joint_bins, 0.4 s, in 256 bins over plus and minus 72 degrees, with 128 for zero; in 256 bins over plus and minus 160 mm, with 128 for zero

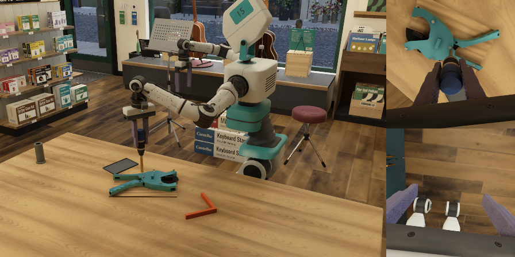R joints 103 18 -84 81 -79 102 -115, 485 -64 252, 0 0 -100, -1 -100 0, 128. L joints -35 81 62 82 78 -115 -47, 294 649 207, 0 -1 -100, 49 87 -1, 35. Torso joints 312. Base. Camera -594 1847 868, 43 -82 -37, -88 -47 1

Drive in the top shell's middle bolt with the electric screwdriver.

128 128 128 128 128 128 128 255 128 127 128 129 127 128 128 49 128 128 128 128
